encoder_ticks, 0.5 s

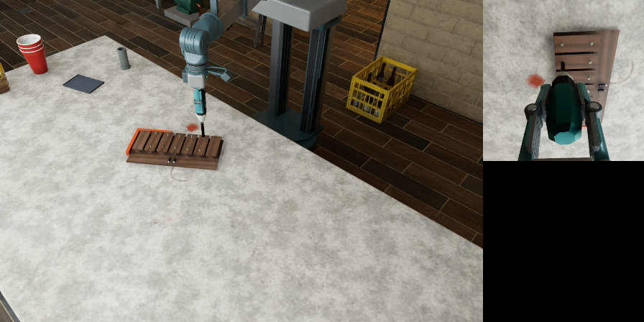R joints -19 88 152 152 0 -88 73, 770 254 166, 0 0 -100, 80 60 1, 33. Torso joints 685. Base. Camera 1465 1122 936, -52 -51 -68, -70 72 0
1827,3053,152,152,2049,1046,2875,33,685,0,0,2048

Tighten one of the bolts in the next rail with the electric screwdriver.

1827,3051,152,152,2049,1048,2875,15,685,0,0,2048
